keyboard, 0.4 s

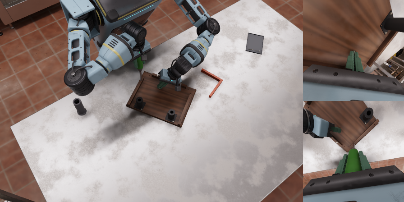R -50 1015 770, 5 100 -2, -81 3 -58, 33. L 56 1171 736, -48 88 -1, -88 -48 -1, 2. Base. Camera 1961, 1 88 48, 100 -1 0

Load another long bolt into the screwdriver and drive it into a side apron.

R> x33 L> x1
